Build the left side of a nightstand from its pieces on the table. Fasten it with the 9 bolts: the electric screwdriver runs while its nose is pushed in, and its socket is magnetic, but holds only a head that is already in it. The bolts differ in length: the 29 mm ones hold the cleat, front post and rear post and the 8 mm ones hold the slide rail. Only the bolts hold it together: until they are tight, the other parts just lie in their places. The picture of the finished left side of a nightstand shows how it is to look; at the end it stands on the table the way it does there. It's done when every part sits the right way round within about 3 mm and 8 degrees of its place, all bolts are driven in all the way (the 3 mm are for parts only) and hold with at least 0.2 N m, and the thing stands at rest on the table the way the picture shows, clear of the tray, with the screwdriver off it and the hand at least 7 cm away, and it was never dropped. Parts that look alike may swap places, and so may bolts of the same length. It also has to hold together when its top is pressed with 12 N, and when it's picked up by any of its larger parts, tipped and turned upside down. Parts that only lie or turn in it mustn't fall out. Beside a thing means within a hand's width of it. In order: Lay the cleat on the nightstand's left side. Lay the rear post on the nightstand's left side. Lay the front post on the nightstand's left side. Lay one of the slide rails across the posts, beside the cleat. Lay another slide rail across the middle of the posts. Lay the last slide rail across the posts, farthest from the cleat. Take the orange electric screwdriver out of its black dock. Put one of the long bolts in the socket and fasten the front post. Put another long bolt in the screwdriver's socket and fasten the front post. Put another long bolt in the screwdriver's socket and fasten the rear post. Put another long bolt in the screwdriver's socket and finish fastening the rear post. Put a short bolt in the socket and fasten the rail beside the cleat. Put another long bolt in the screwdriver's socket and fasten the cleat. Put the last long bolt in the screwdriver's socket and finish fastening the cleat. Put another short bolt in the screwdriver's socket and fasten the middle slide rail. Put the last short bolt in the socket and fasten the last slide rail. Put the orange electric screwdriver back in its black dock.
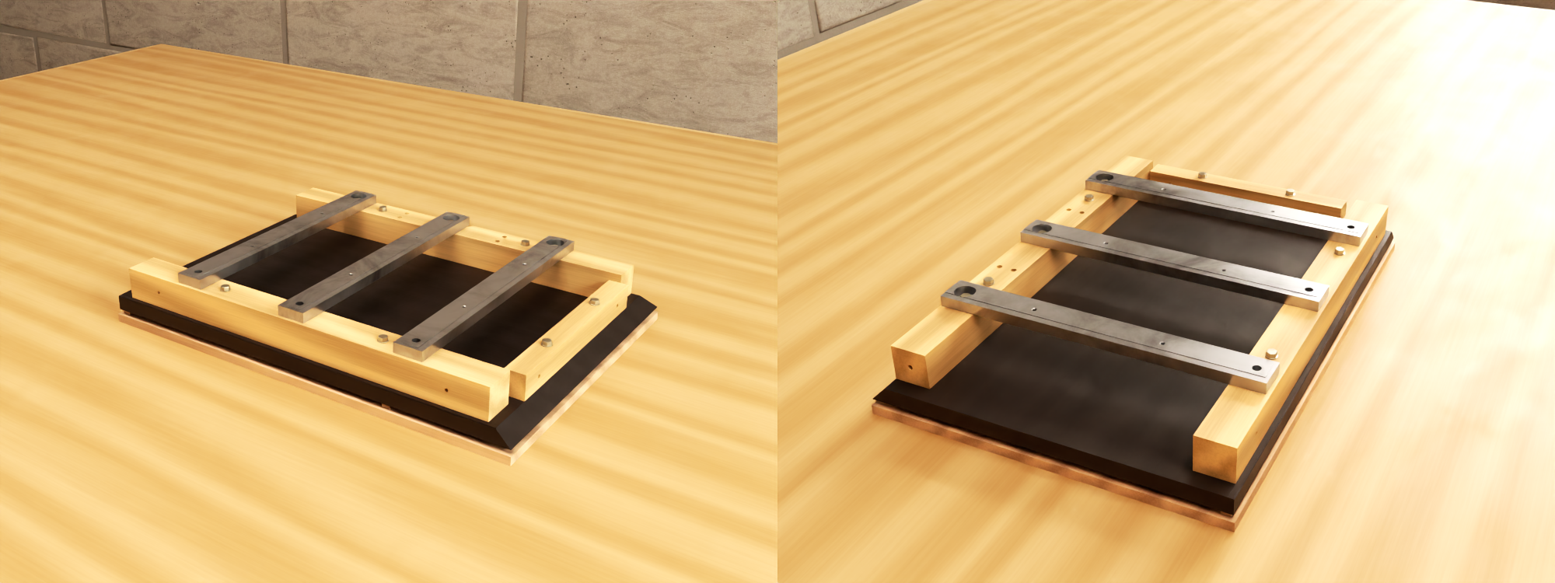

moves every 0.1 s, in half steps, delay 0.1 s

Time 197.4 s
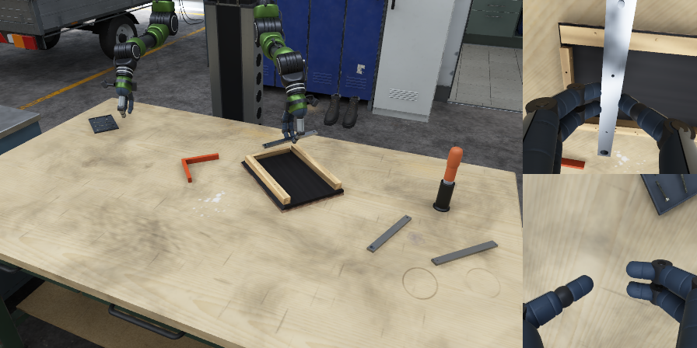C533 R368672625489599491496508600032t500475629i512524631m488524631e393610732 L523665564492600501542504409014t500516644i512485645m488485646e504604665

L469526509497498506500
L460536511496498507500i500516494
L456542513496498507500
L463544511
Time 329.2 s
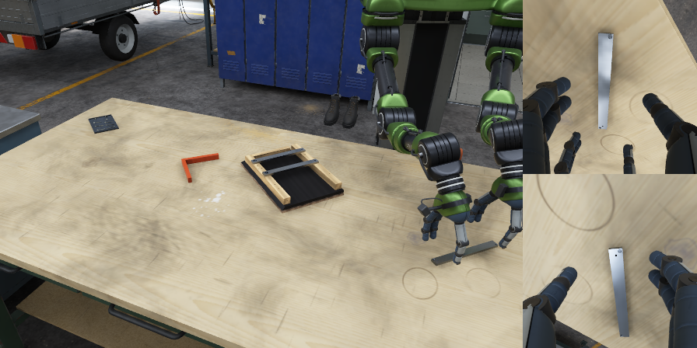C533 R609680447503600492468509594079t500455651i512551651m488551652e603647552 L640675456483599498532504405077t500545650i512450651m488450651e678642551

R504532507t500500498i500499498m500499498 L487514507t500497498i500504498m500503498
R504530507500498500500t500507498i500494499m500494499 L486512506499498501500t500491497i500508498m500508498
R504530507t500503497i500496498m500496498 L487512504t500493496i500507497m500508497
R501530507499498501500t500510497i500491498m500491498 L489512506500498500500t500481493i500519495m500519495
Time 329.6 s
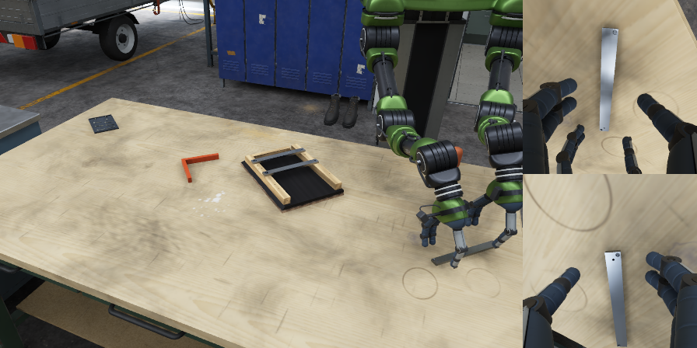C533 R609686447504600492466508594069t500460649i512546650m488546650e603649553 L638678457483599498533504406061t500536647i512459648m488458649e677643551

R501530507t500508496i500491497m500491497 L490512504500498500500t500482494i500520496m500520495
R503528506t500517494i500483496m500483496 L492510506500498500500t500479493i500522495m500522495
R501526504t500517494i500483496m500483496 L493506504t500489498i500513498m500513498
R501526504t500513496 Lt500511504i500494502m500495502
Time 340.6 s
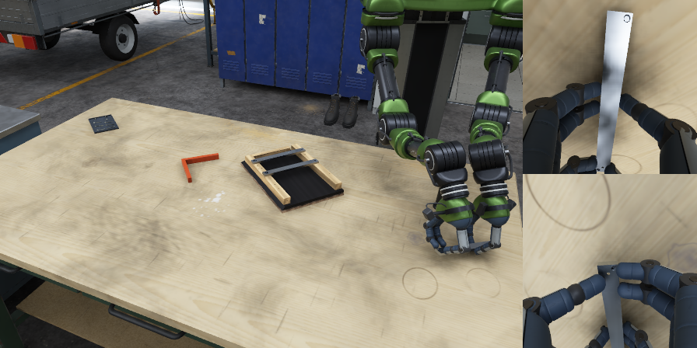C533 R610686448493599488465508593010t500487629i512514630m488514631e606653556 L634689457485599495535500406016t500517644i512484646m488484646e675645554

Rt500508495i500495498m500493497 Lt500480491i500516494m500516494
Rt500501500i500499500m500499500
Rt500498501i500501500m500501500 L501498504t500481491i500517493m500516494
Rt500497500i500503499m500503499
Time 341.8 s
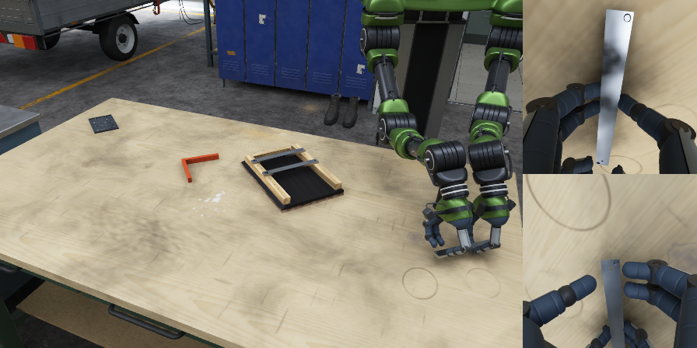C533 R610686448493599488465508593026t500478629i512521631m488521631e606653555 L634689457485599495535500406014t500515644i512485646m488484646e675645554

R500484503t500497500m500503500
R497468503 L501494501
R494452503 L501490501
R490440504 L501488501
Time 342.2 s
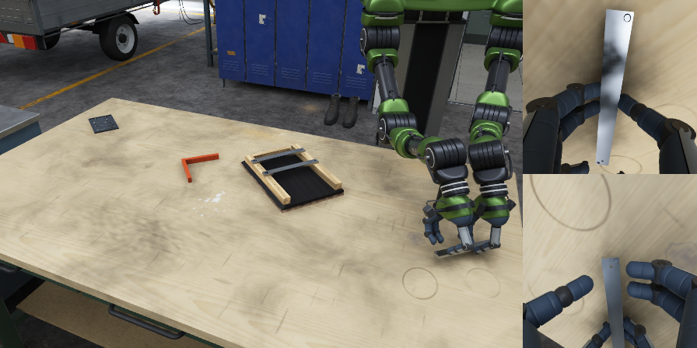C533 R610682448493599488465508593032t500475630i512524631m488524631e606652555 L634689457485599495535500406014t500515644i512485646m488484646e675645554

R490438504 L501486504
R490442504 L501484504
R493454504 L501484504
L503486503
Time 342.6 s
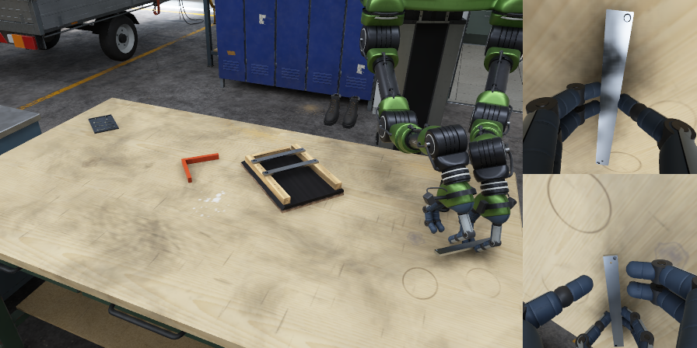C533 R608673449493599488465509593032t500475630i512524631m488524631e605649553 L634687457485599495535500406014t500515644i512485646m488484646e675645554

L501490501
R500494503
hold
hold
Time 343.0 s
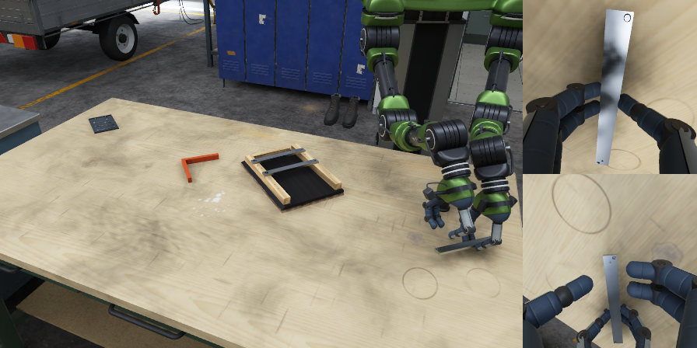C533 R608672449493599488465508593032t500475630i512524631m488524631e605649553 L634686457485599495535500406014t500515644i512485646m488484646e675644553

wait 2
Rt500496504i500504504m500504504
Rt500482514i500517513m500517513 Lt500482492
Rt500464517i500536517m500536517
Rt500458512i500539512m500539512
Rt500470504i500533503m500533503
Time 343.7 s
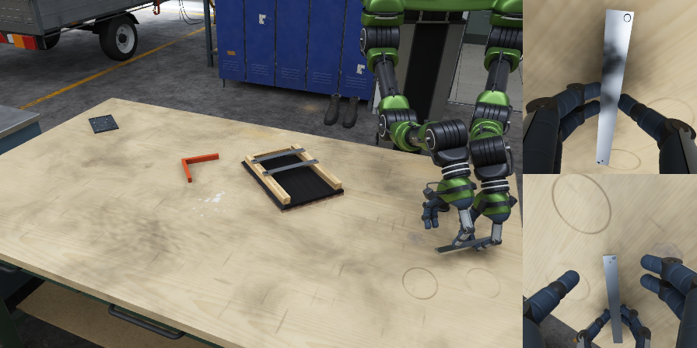C533 R608672449493599488465508593096t500443647i512556648m488556648e605649553 L634686457485599495535500406014t500516644i512485646m488484646e675644553

hold
Rt500493499i500509499m500509499
Rt500496499
Ri500501500m500501500
hold
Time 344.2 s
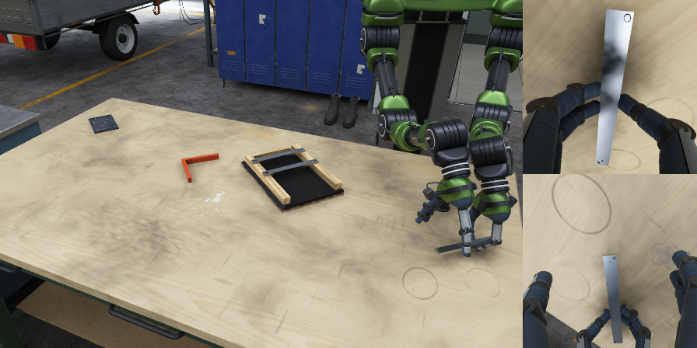C533 R608672449493599488465508593126t500425646i512574647m488574647e605649553 L634686457485599495535500406014t500516644i512485646m488484646e675644553

Lm500517492
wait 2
Rt500501500i500498500m500498500
R497496500499500501500t500503501i500497501m500497501 L503494503
R492496500497500503500t500509503i500493502m500493502 L503488503
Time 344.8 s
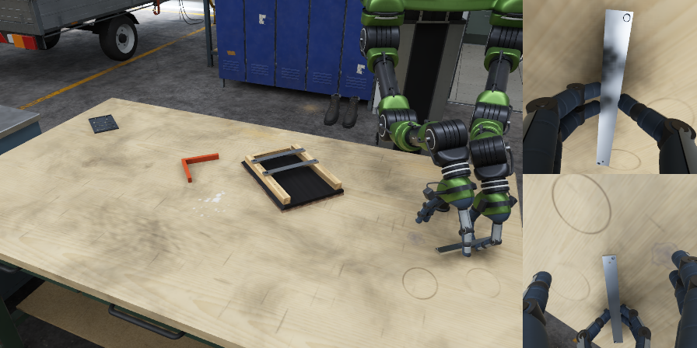C533 R608672449493599488465508593126t500426646i512573647m488573647e605649553 L634686457485599495535500406014t500516644i512485646m488485646e675644553

R482496499494502506500t500517505i500488504m500488504 L503478503
R470496496492504506500t500523505i500483504m500483504 L503468503
R460496495487504507500 L501458504
R452494492486506509500t500514501i500489501m500489501 L501452504
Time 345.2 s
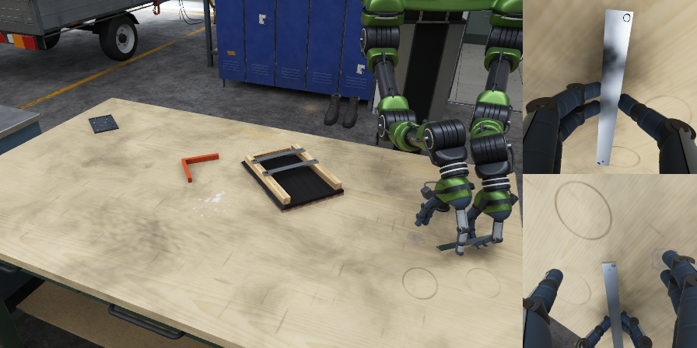C533 R604671448491598486465510593098t500445651i512559651m488559651e603650554 L634683457485599495535500406014t500516644i512485646m488485646e675644553

R449494492486506509500t500506499i500495500 L500450503
R446492492484506510500t500507499i500494500m500494500 L501450504
R448494490484506510500t500503498i500496499m500497499 L501456501
R452494492486506509500t500506498i500493499m500494499 L503464503
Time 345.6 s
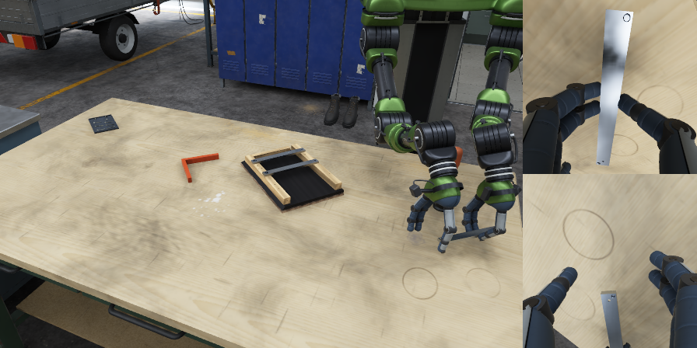C533 R596671446485596478468516593078t500455651i512551651m488551651e601653555 L634676457485599495535500406014t500516644i512485646m488485646e674641552

R462494493487504507500t500503498i500496498m500496498 L503476503
R470494496492502506500t500509497i500491498m500491498
R482496499t500512496i500488497m500488497
R492496500497502503500t500521493i500480495m500479495 L501494501
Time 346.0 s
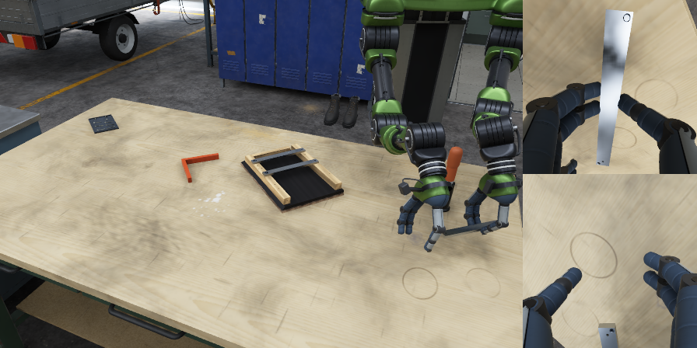C533 R589670444481594473469521593063t500463648i512542649m488543649e599654556 L634673457485599495535500406014t500516644i512485646m488485646e674640552

Rt500491498i500503498m500502498
R500498503t500485500
hold
Rm500506500
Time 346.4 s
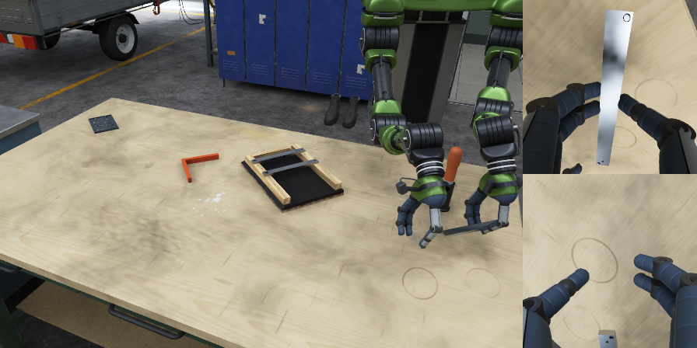C533 R589670444480594472470521593062t500460645i512540647m488539647e599654556 L634673457485599495535500406014t500516644i512485646m488485646e674640552

R501498501
hold
R501492501 L503490503
R503482503e500480497 L503482503e501482499
R503468503e500466497 L501468504e501468499
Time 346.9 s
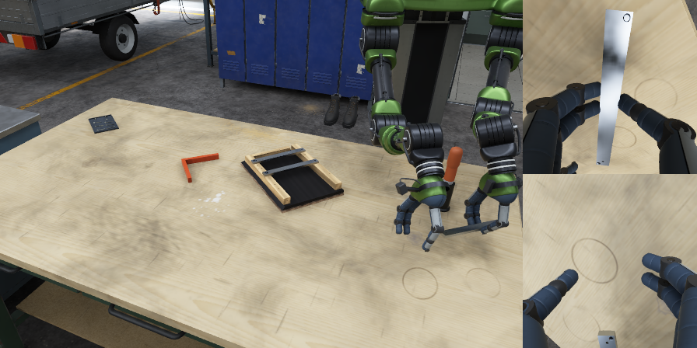C533 R588670444480594472470521593070t500456645i512543647m488543647e599654556 L634672457485599495535500406014t500516644i512485646m488485646e674639552

R503454503e499452499 L501454504e501452499
R501442504e499440499 L501442504e501440499
R500432503e499428499 L503430503e501428499
R500420503e499416499 L503420503e501416499
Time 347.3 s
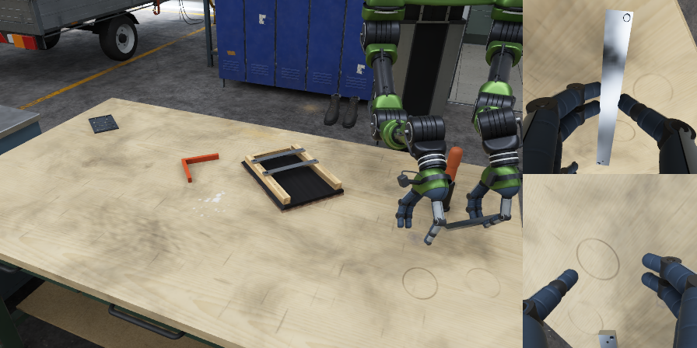C533 R589663444480594472470521593070t500456645i512543647m488543647e599646556 L634665457485599495535500406014t500516644i512485646m488485646e674632552

R501412501e499406499 L503412503e501406499
R503406503e500398500 L503404503e501398499
R503400503e500390503 L503400503499500501500e503390500
R503398503e500384506 L501398504e503384503
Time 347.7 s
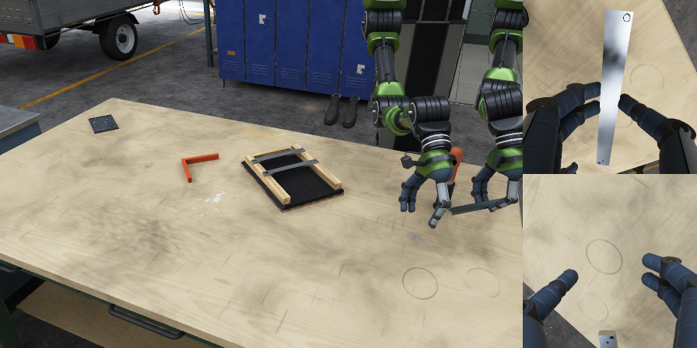C533 R588649444480594472470521593070t500456645i512543647m488543647e599634555 L634651457485599495535501406014t500516644i512485646m488485646e674619551

R501400504e500378508 L503400506e506380506
R501404504e500376514 L503402506e506378508
R501408504e500376517 L503408506e507380510
R501414504e500378520 L503414506t500482493e509384511
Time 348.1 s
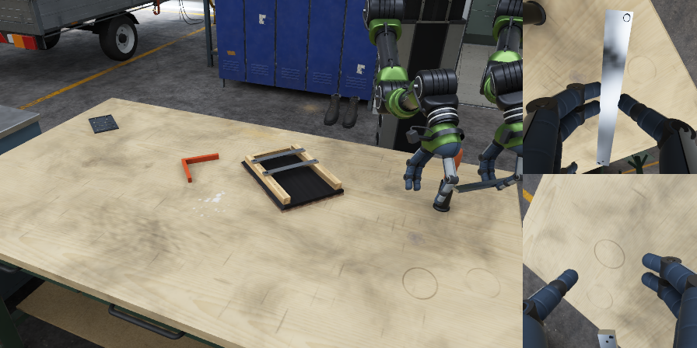C533 R588633444480594473470521593070t500456645i512543647m488543647e599621553 L634636457486599496535501406014t500516644i512485646m488485646e673606550

R503424506e500382523 L503422506e509390514
R503436506e502392524 L504434507i500517493e510398516
R503448506e502402527 L504448507e511410517
R501462504e502416527 L506462506t500481492e511424517
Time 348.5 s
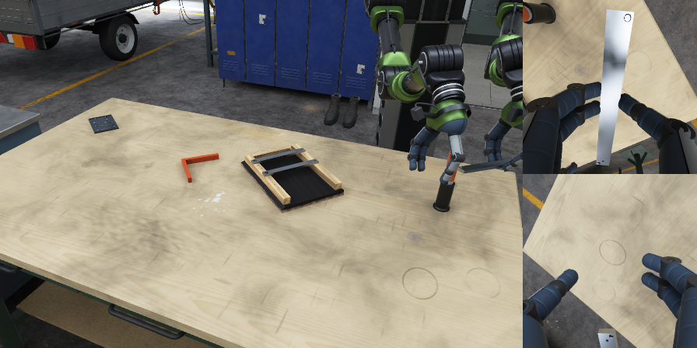C533 R589622444481594473470520593070t500456645i512543647m488543647e599610553 L634624457486599496535501406014t500516644i512485646m488485646e673595549

R501476504e500432525 L506476506e510440516
Re500448523 Le509454514
Re501460518 Le509466511
hold
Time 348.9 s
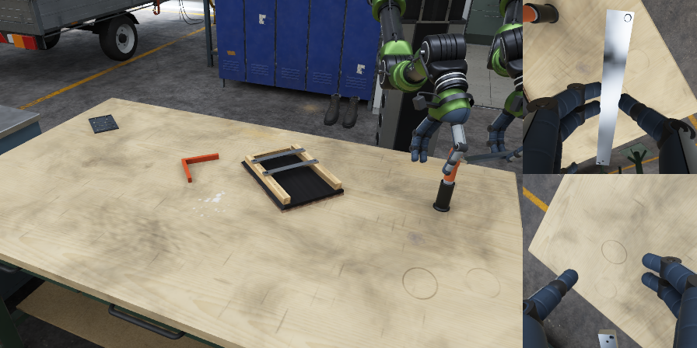C533 R588618444480594472470521593070t500456645i512543647m488543647e599604555 L634621457485599495535501406014t500516644i512485646m488485646e674590551

hold
hold
hold
hold
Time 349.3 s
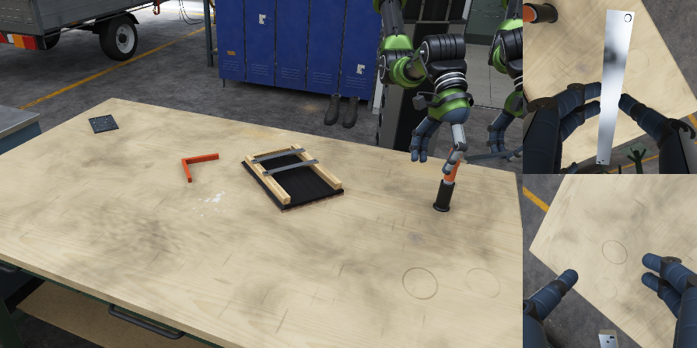C533 R588618444480594472470521593070t500456645i512543647m488543647e599603556 L634621457485599495535500406014t500516644i512485646m488485646e674589552

L501494504
hold
hold
hold
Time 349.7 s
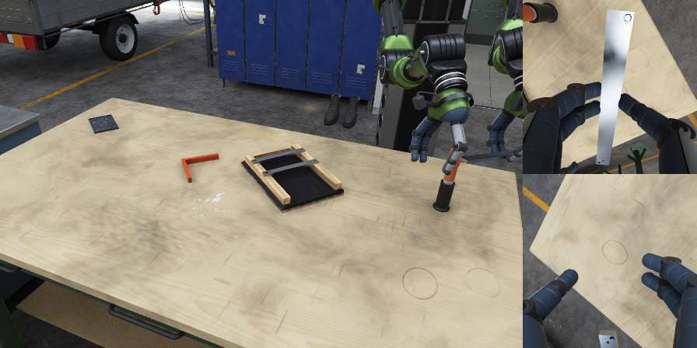C533 R588618444480594472470521593070t500456645i512543647m488543647e599603556 L634621457485599495535500406014t500516644i512485646m488485646e674589552

R503498506
R503498511499496499500
R506498523494494497500
R509498540490488496500
R513500555486482494500
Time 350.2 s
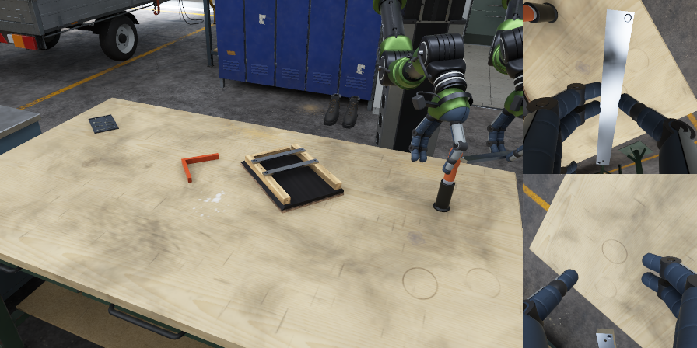C533 R589618446482594470468523592070t500456645i512543647m488543647e599607559 L634621457485599495535500406014t500516644i512485646m488485646e674589552

R516502569483478492500
R517502579479474490500
R517502585479474490500 L503496508501500504500
R517502588477472489500 L503498514504500507500
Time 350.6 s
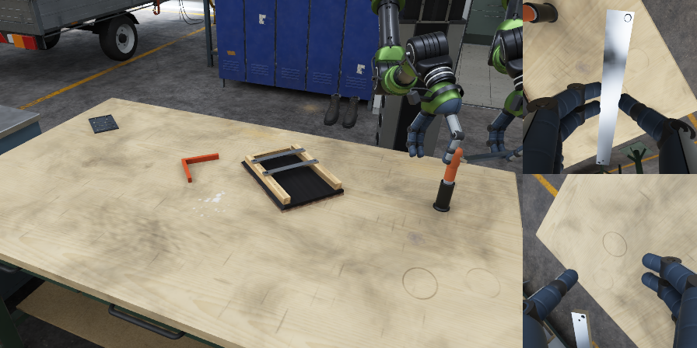C533 R591619456490591459459534585070t500456645i512543647m488543647e597620570 L634621457485599495535500406014t500516644i512485646m488485646e674589552

R520502588477472489500 L502500527509500511500
R519502586477472489500 L503502540514502517500
R520502585479472487500 L502504552518502524500
R519504586479472487500 L503504559521502527500
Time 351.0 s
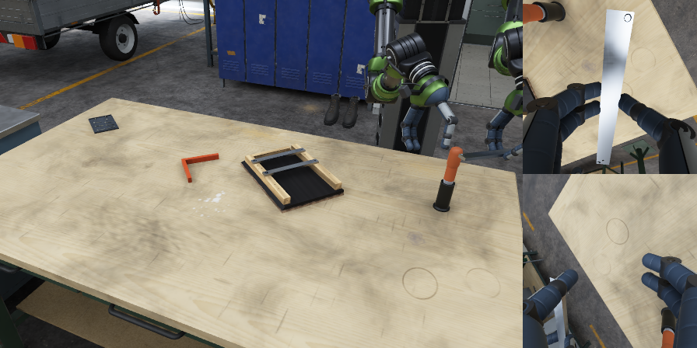C533 R594619469502585447449546572070t500456645i512543647m488543647e595631583 L634621461478598500535507406014t500516644i512485646m488485646e677593553

R519504586477472489500 L502506564524502530500
R519504586477472489500 L503506565524500530500
R519504586477472489500 L503506565526500531500
R520504585477472489500 L503508568526502531500
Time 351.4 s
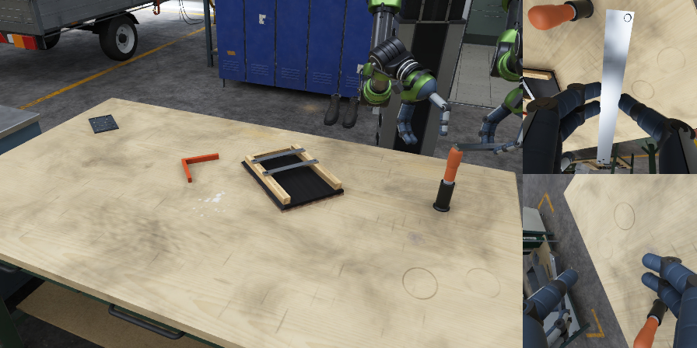C533 R597620482516577439442558557070t500456645i512543647m488543647e594639597 L633622471463592512532524408014t500516644i512485646m488485646e681601555

R520504585479470490500 L505506566524502532500m500516493
R520506585479470490500 L503506568524502532500
R519504583477472489500 L502506566526502531500
R519504583479472487500 L502508566526502531500
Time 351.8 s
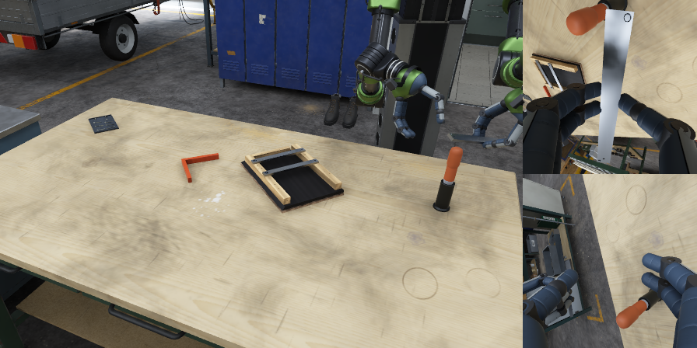C533 R600621495531568433438567540070t500456645i512543647m488543647e595643610 L633624482448582524526541413014t500516644i512485646m488485646e686608558

R519504583479472487500 L502508566526502531500
R516504583477472489500 L503510565524502530500
R517504585477472489500 L503510565524500530500t500481491
R519504583477472489500 L502510566526502531500
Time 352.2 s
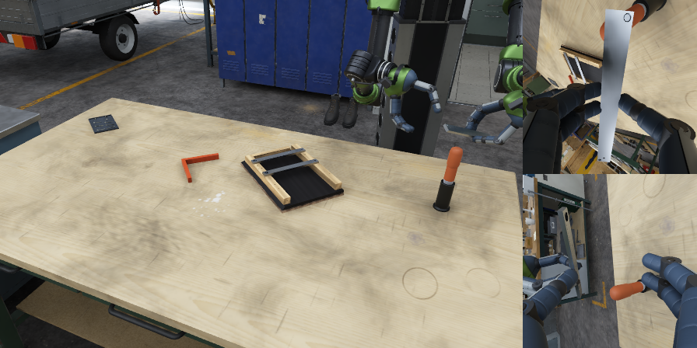C533 R603621508545557431438575522070t500456645i512543647m488543647e597646621 L633625493436569534517556419014t500516644i512485646m488485646e691616562

R519506583477470489500 L502510566524502532500
R517506582477470489500 L502510566524502532500
R517506582477470489500 L500508565524502532500
R519506583477472489500 L500508565524502530500
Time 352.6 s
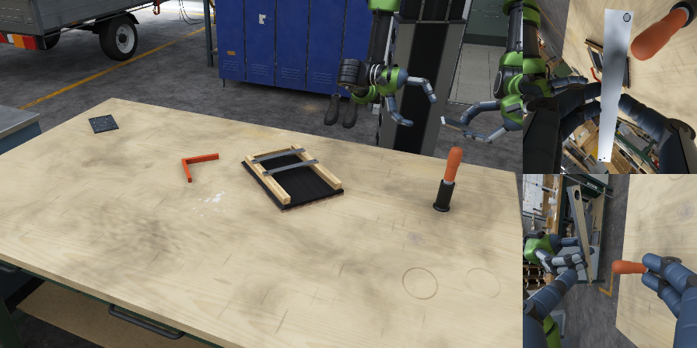C533 R606622522559545433441580502070t500456645i512543647m488543647e600647630 L632627503426552543506568427014t500516644i512485646m488485646e696623568

R519504583477472489500 L500508565524500530500
R517506582479472490500 L499510566526500531500
R517506579479472490500 L500510568526502531500
R516506575479472490500 L500510568524502532500
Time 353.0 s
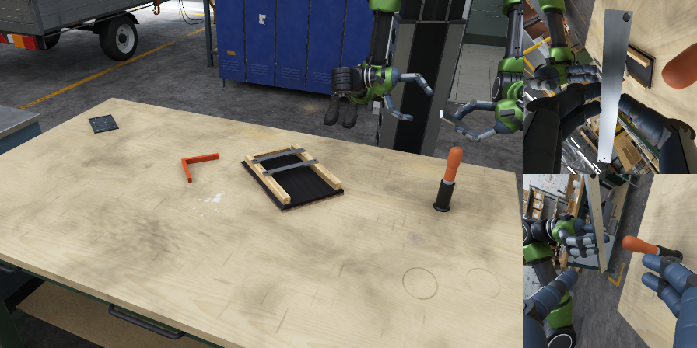C533 R609623535571533438447583483070t500456645i512543647m488543647e604648636 L632628513419533549493578437014t500516644i512485646m488485646e700630576

R516504564483476492500 L499512566523502531500
R512502551487482493500 L499512566523502531500
R507502532493488496500 L497512565526502531500
R504500518 L499510566526502531500
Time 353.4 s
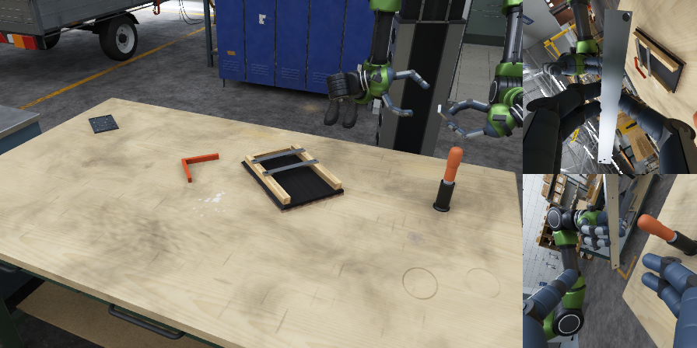C533 R611623545579524444453583469070t500456645i512543647m488543647e606647640 L631630524416512552479583448014t500516644i512485646m488485645e703636585

L497510568526500531500
L497510568524500530500
L497510565523500528500
L499508558520502528500
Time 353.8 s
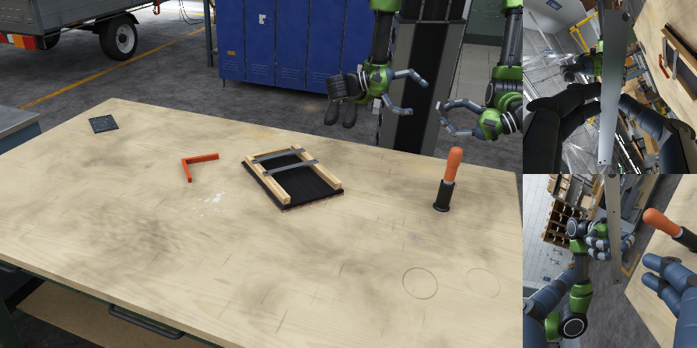C533 R612623546581523445455583468070t500456645i512543647m488543647e606647640 L630631534415490553465585460014t500516644i512485646m488485645e705641595

L499506547516502521500
L500504534511502517500
L499502521507500510500
hold
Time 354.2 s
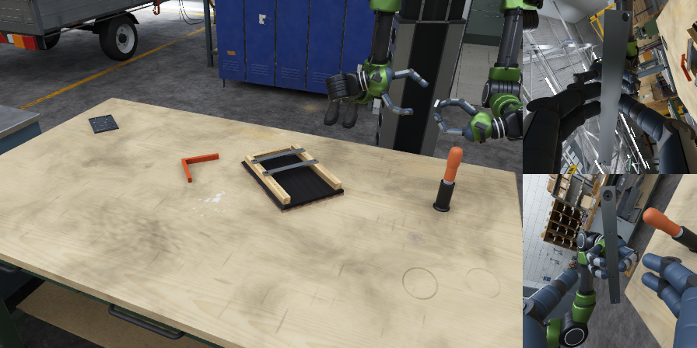C533 R612623546581523445455583468070t500456645i512543647m488543647e606647639 L630632541418476552455583467014t500516644i512485646m488485645e706643601

L500500506
Lm500515494
hold
hold
hold
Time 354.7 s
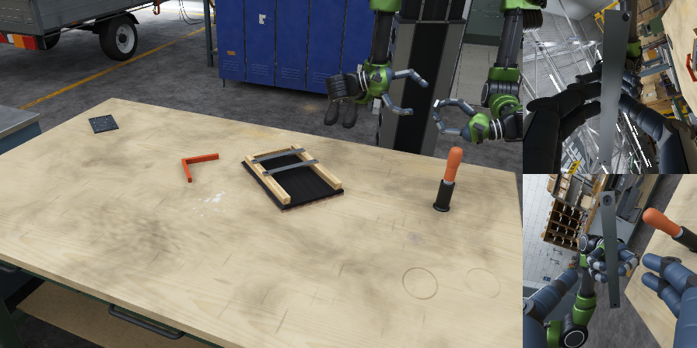C533 R612623546581523445455583468070t500456645i512543647m488543647e606647639 L630632542418474551454583468014t500516644i512485646m488485645e706643602

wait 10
R504500501t500501500i500499500m500499500
R508500500t500506500i500496500m500496500
R516504496499502499500t500512499i500491499m500491499
R525508489t500520497i500485498m500485498
R535512481499504496500t500519496i500484498m500484498
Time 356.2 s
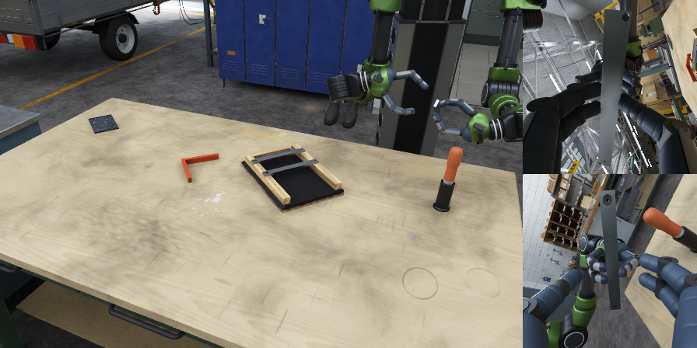C533 R614624545580522445455583468051t500467644i512535646m488535646e607647640 L630632542418474551454583468014t500516644i512485646m488485645e706643602

R540514477499506496500t500521495i500482497m500482497
R541514476499506496500t500514497i500486498m500486498
R538512476t500493504i500502502m500502502
R535510479500504497500
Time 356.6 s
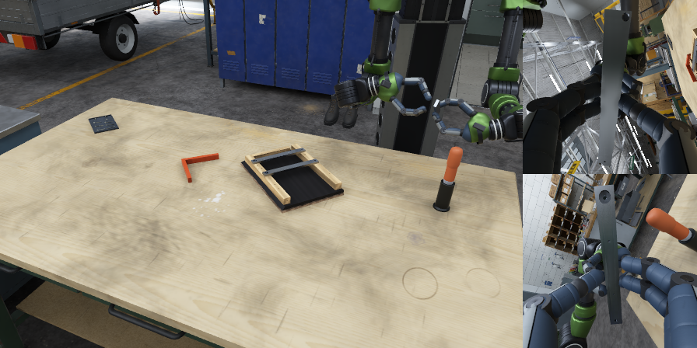C533 R620626541579520443456584469018t500484641i512519644m488519644e607647642 L630632542418474551454583468014t500516644i512485646m488485645e706643602

R530508481
R523506486
R517502489
R511500494
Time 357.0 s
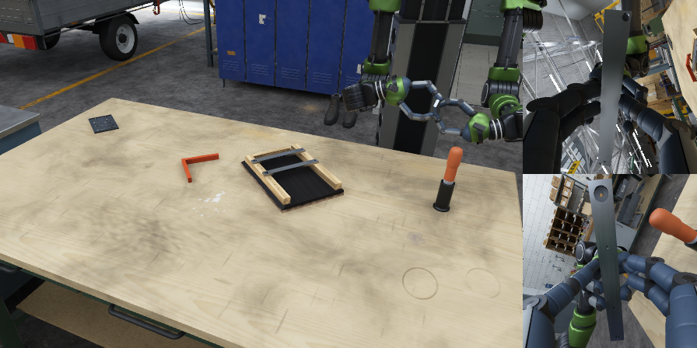C533 R624627538579520442456585469037t500472646i512527646m488526646e607647643 L630632542418474551454583468014t500516644i512485646m488485645e706643602

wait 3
R501500501
hold
hold
R501498501
